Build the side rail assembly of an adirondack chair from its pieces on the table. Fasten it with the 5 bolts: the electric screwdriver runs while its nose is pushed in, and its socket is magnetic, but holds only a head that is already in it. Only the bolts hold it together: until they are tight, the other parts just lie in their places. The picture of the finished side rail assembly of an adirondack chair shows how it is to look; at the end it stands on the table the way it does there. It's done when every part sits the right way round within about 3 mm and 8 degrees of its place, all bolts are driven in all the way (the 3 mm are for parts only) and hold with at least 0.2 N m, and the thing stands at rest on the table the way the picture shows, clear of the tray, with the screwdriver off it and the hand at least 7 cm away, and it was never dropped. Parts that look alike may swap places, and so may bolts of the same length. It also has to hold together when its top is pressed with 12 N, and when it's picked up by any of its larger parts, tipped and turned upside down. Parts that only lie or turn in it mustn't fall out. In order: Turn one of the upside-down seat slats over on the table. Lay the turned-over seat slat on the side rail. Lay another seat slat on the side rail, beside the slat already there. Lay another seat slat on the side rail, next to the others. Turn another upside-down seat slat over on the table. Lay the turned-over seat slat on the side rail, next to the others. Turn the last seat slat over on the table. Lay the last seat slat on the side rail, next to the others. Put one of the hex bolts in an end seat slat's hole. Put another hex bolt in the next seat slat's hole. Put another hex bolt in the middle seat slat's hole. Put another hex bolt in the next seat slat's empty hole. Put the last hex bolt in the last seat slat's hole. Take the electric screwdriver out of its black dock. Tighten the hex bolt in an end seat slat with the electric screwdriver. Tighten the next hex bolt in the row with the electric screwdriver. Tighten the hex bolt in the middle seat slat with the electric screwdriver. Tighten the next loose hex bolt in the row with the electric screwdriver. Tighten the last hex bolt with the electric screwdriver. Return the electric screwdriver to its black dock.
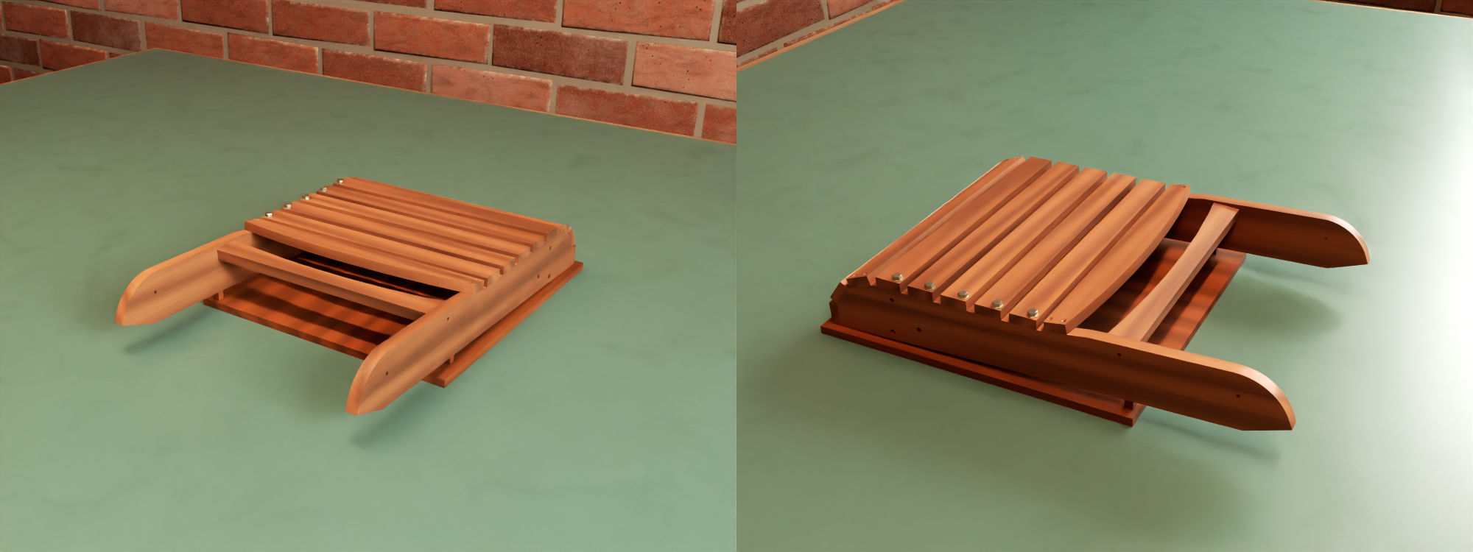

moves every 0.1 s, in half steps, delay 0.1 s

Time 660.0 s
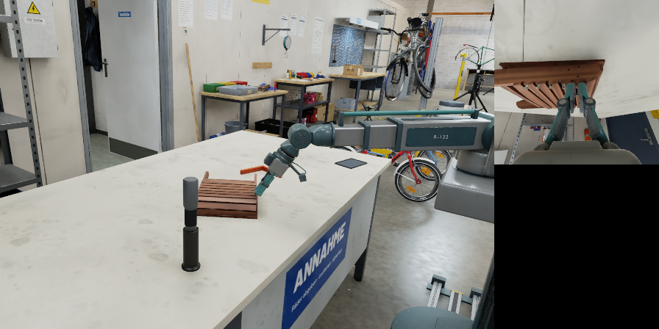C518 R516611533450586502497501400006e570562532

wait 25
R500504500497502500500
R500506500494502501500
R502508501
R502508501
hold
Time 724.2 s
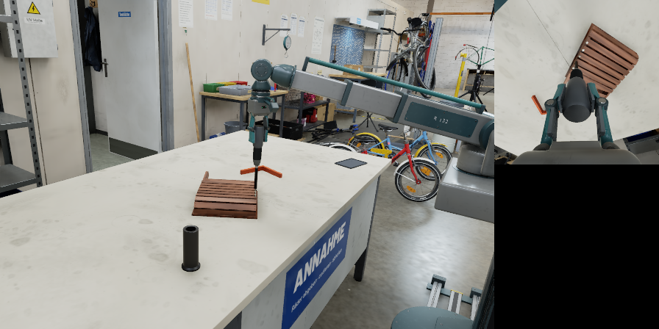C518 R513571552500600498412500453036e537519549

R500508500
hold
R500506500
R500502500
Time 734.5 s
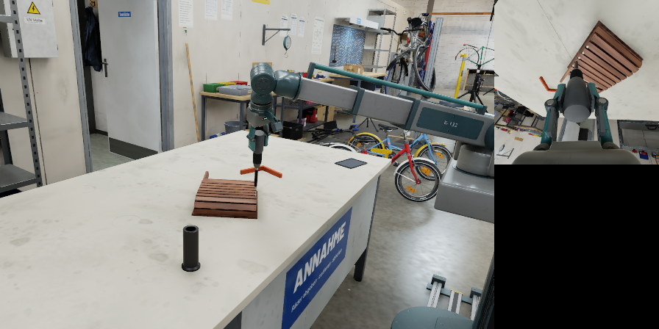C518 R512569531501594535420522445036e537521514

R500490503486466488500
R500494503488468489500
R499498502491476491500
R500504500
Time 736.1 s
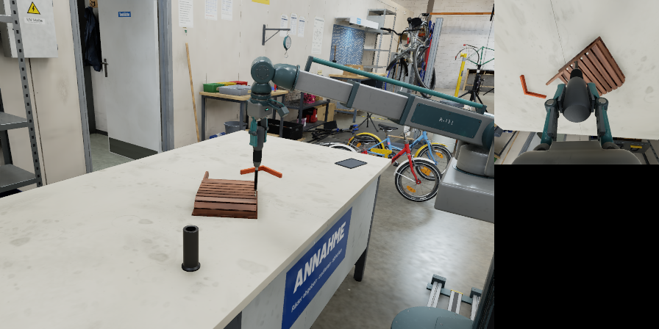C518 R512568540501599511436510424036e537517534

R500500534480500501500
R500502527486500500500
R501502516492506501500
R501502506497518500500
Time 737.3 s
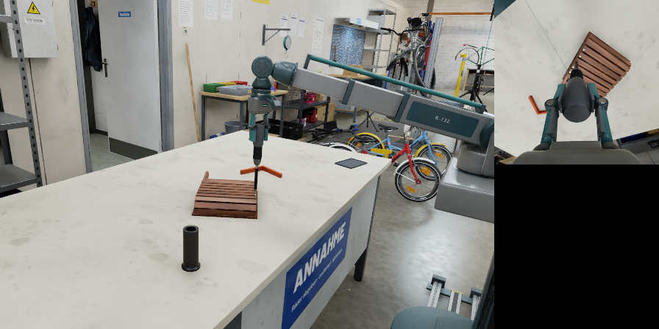C518 R513568546500600498413499450036e537517544

hold
hold
R500504500
R500504500500500500500
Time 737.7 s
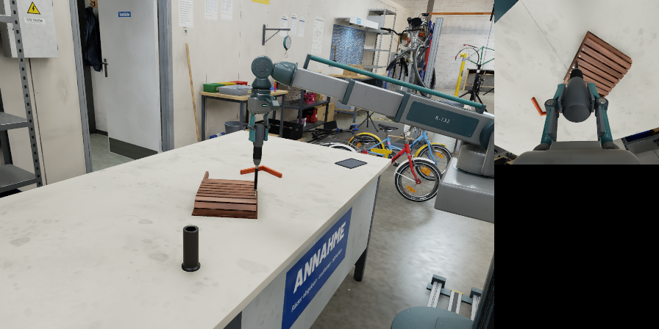C518 R513568546500600498412499453036e537517544

hold
R500502500
hold
hold
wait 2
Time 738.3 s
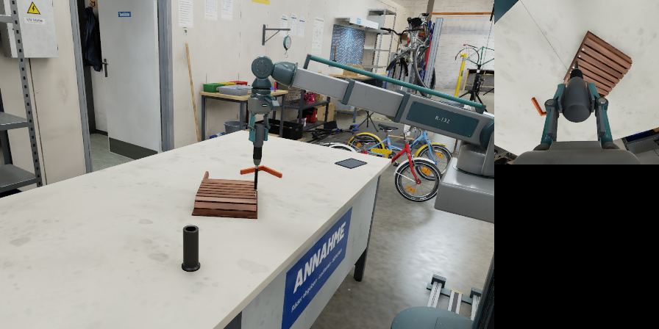C518 R513568546500600498412499453036e537517544

hold
hold
hold
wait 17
R500502500500492500500
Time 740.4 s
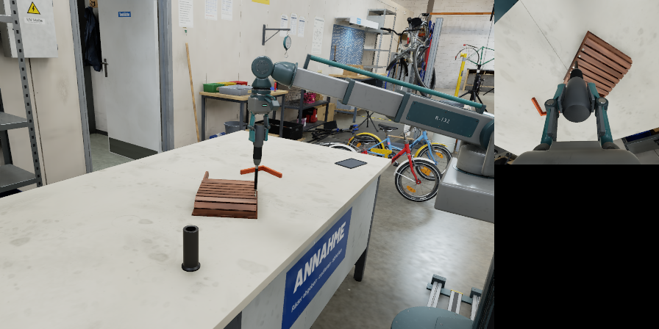C518 R513568546500600498412499453036e537517544

R500502500500480500500
R500502500501468498500
R500502500501460498500
R500502500501456498500
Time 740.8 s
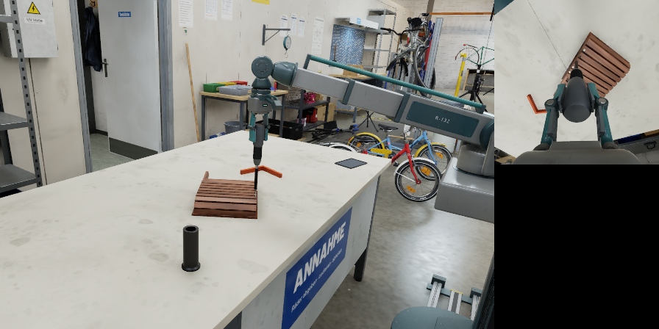C518 R513568546501600498420500441036e537517544

R500502500500452500500
R500502500500460500500
R500502497500474500500
R500500497500496500500
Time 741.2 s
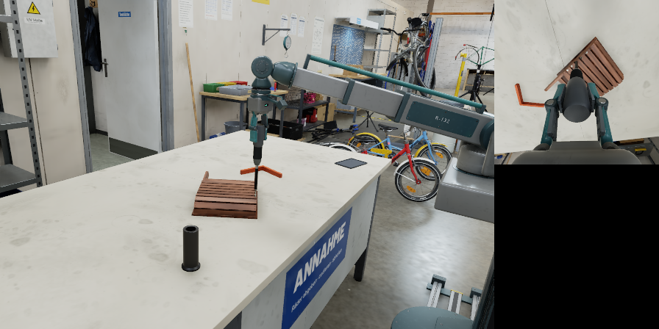C518 R513568546501600498434499425036e537517544

R503498500500518500500
R502498501500534500500
R500498503500542500500
R499498504500544500500
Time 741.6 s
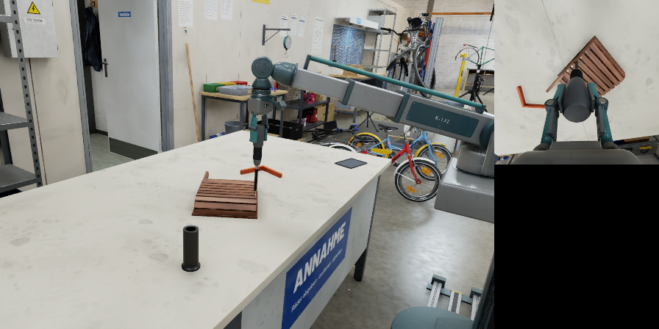C518 R513568546500600498425499434036e537517544

R499498502501542498500
R497498500501534498500
R500498497
R501498498502510501500
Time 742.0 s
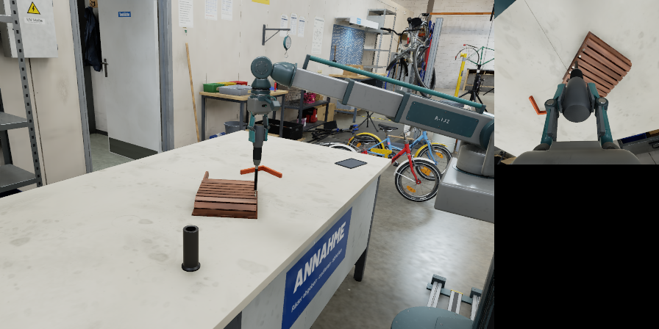C518 R512568546501600498413500451036e537517544

hold
hold
hold
hold
hold
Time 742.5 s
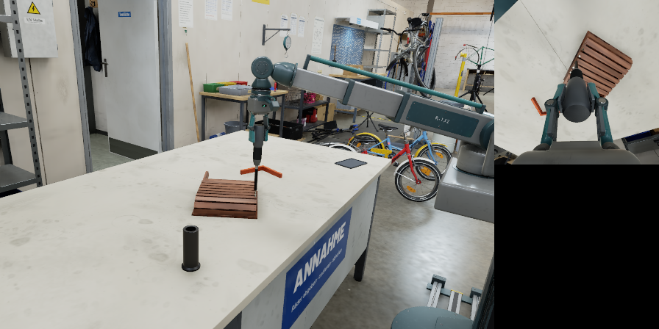C518 R513568546500600499412500452036e537517544

hold
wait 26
R500500500
hold
R500502500
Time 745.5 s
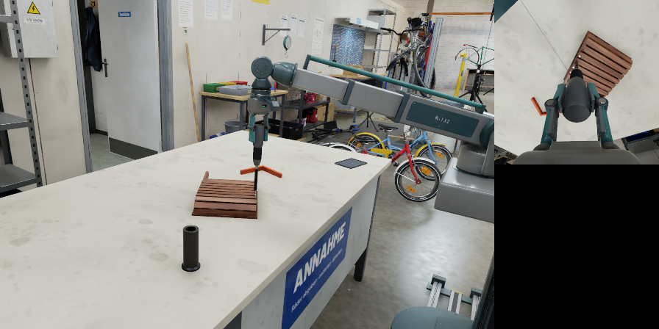C518 R513568546500600499412500452036e537517544

R500504500
R500506500
R500508500
R500510500
R499510502
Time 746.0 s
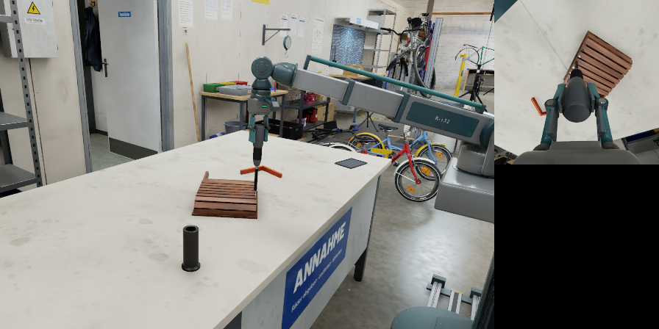C518 R513569546500600499412500452036e537518544

R499510502
hold
R500508500
R500508500
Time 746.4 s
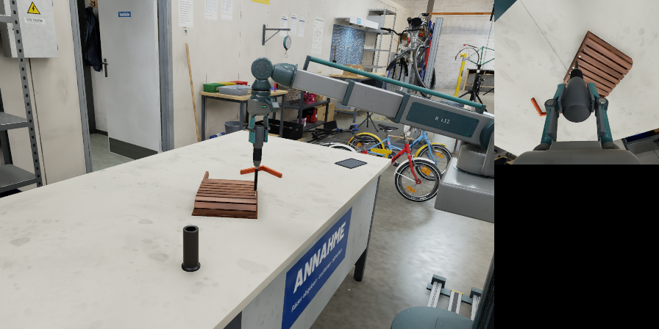C518 R513569546500600498412500452036e537518544

hold
hold
hold
hold
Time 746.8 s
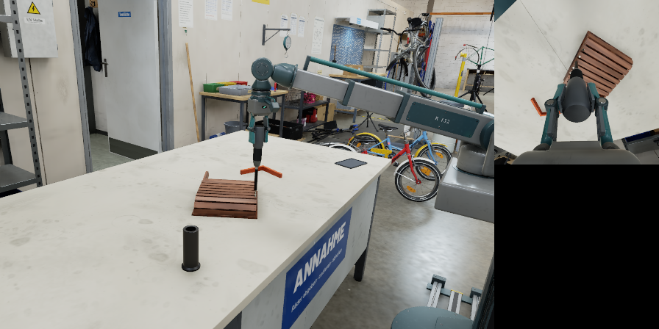C518 R513569546500600499412500452036e537518544

R500508500
hold
hold
hold
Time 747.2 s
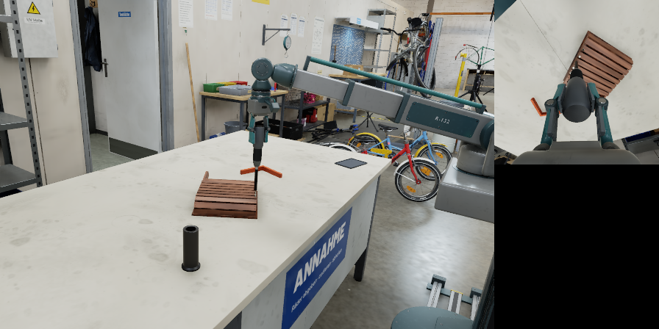C518 R513570546500600499412500452036e537518544

R499508502
hold
hold
R500508500
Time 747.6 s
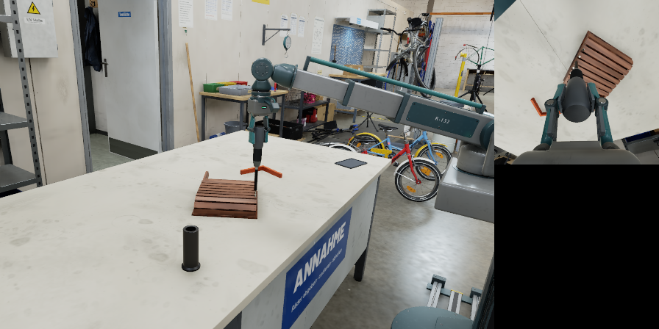C518 R513570546500600499412500452036e537519544

hold
R500508500
hold
R499508502
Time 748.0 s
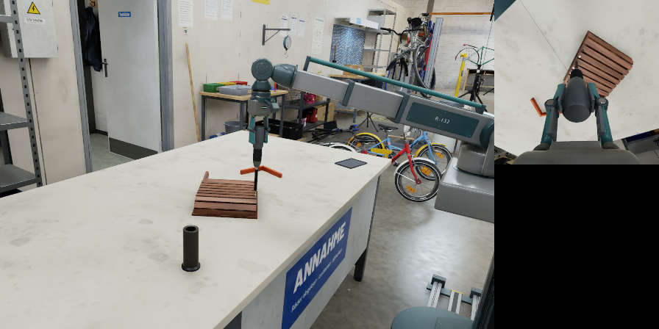C518 R513570546500600499412500452036e537519544

hold
hold
R500508500
hold
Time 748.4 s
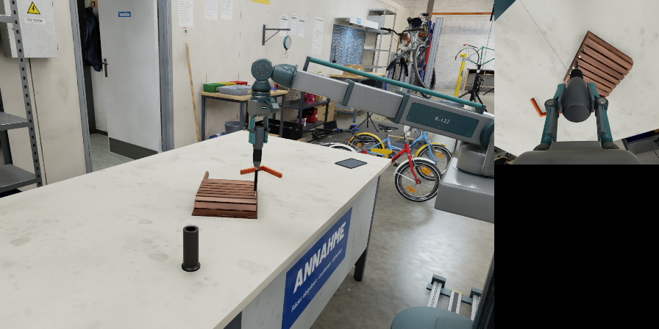C518 R513570546500600498412500452036e537519544

R500508500
hold
hold
hold
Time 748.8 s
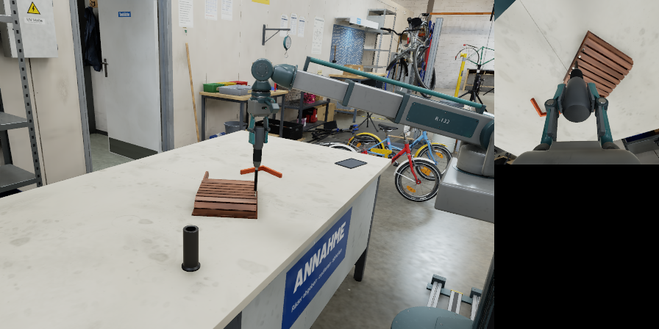C518 R513570546500600499412500452036e537519544

hold
R499508502
hold
R500508500
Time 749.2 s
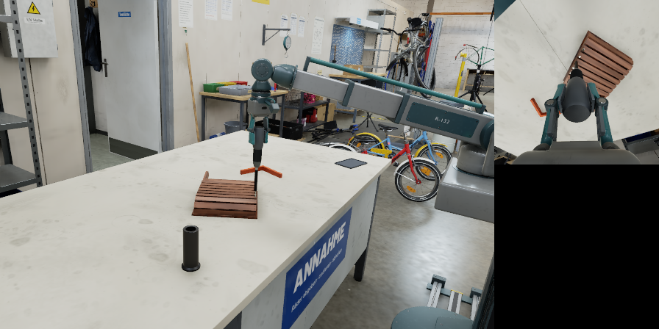C518 R513570546500600499412500452036e537519544

R500508500
hold
hold
hold
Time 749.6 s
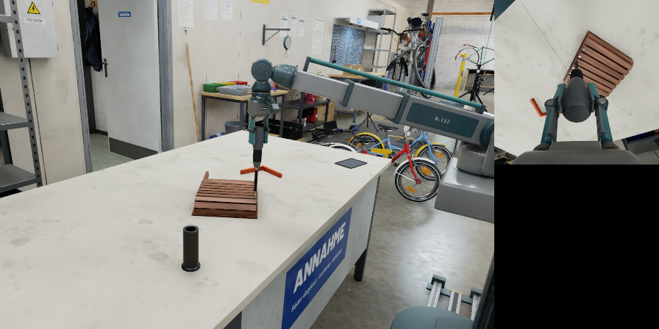C518 R513570546500600499412500452036e537519544

R500508500
hold
hold
R499508502
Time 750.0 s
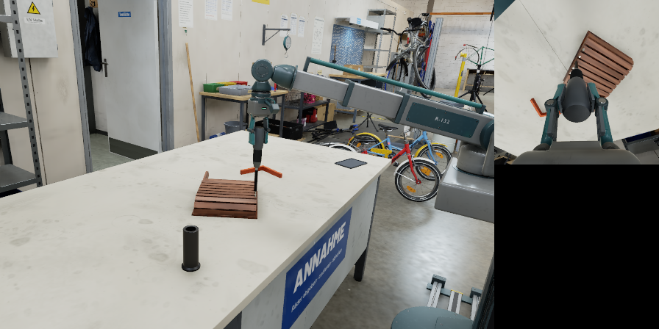C518 R513570546500600499412500452036e537519544

hold
R499508502
hold
R500508500
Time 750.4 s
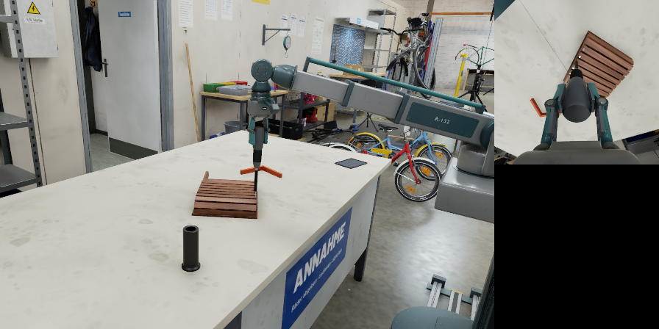C518 R513571546500600498412500452036e537519544

hold
hold
hold
R500498500
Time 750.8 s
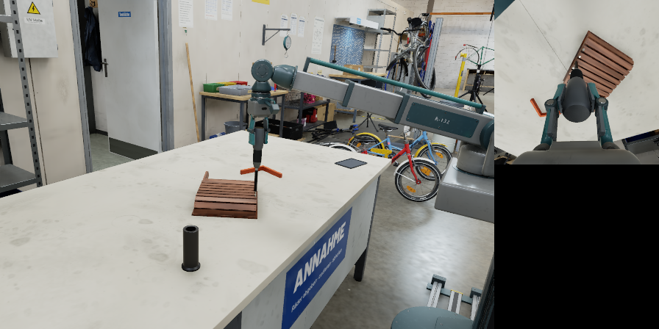C518 R513571546500600499412500452036e537519544

hold
hold
R499504502
hold
hold
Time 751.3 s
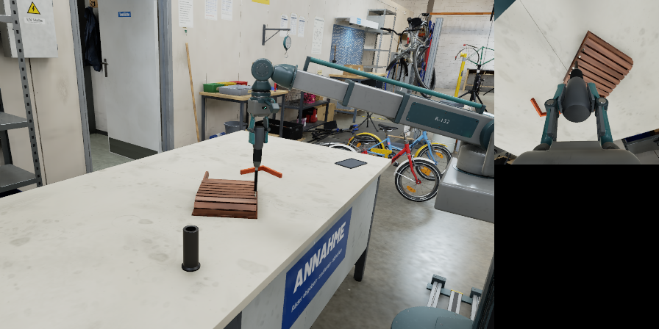C518 R513570546500600499412500452036e537519544

hold
R500502500
R500500500
R500498500
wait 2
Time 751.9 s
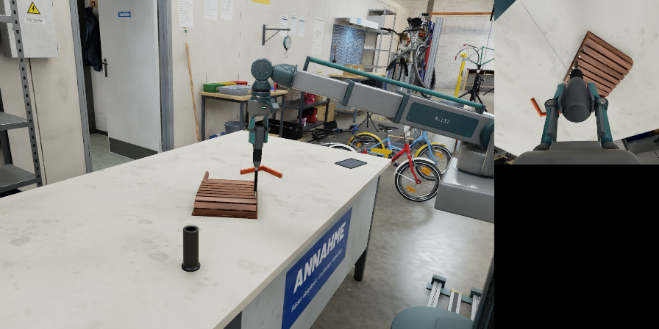C518 R513570546500600499412500452036e537519544

hold
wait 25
R500500497503500500500
R499500494506502499500
R499500484510502500500
